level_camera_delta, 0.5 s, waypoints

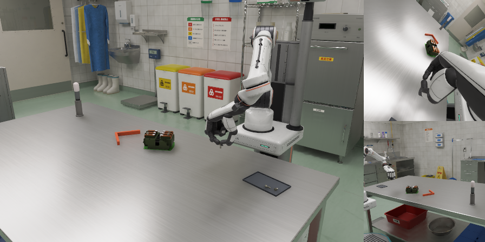R 151 490 1125, 3 100 2, -76 1 65, 0, tips 24 54 154, 26 78 157, 9 61 101, -14 57 90, -30 56 82. Base. Camera 598, 0 33 95, 100 1 0

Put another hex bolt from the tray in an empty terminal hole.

R405488576499504503500t500501499i500499500m500501500r500500499l501500499 B500500500
